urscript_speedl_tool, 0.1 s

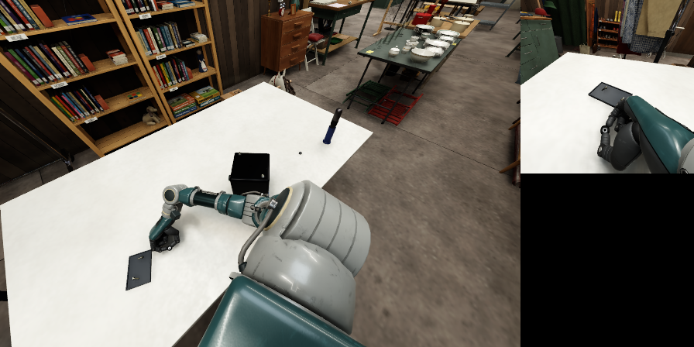R -351 709 182, 21 87 -45, -87 -5 -49, 5, tips 18 31 107, 18 58 109, 7 44 70, -10 41 62, -21 39 56. Base. Head -64 52. Camera 714, 0 79 61, 100 0 0

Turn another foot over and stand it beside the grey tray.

speedl(in_tool([-0.004, -0.005, 0.012, 0.04, 0.26, -0.01]), a=5)
rq_move(249)
set_thumb([0.000, 0.000, 0.000])
set_index([0.000, 0.000, 0.000])
set_middle([0.000, 0.000, 0.000])
set_ring([0.000, 0.000, 0.000])
set_little([0.000, 0.000, 0.000])
set_base([0.000, 0.000, 0.00])
set_head([0.00, 0.00])
